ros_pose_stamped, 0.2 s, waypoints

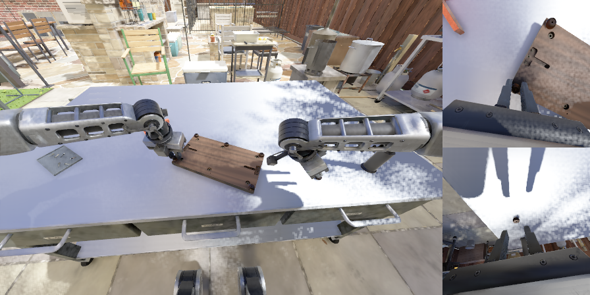R 393 -309 70, 9 -63 -77, 99 15 0, 33. L 487 149 51, 26 -4 -97, -17 -99 0, 19. Base. Head -2 45. Camera 121 -4 449, 71 -3 -71, -4 -100 0
right_pose: {position: {x: 0.3926, y: -0.3088, z: 0.0696}, orientation: {x: 0.615, y: 0.713, z: -0.221, w: 0.255}}
right_gripper: {position: 0.0329}
left_pose: {position: {x: 0.4869, y: 0.1491, z: 0.0506}, orientation: {x: 0.988, y: -0.084, z: 0.130, w: 0.010}}
left_gripper: {position: 0.0188}
base: {forward: 0.0000, left: 0.0000, turn_left: 0.000}
head: {pan: -0.042, tilt: 0.784}

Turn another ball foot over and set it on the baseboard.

right_pose: {position: {x: 0.3917, y: -0.3141, z: 0.0628}, orientation: {x: 0.613, y: 0.712, z: -0.225, w: 0.259}}
left_pose: {position: {x: 0.4871, y: 0.1494, z: 0.0509}, orientation: {x: 0.988, y: -0.084, z: 0.130, w: 0.011}}
left_gripper: {position: 0.0149}
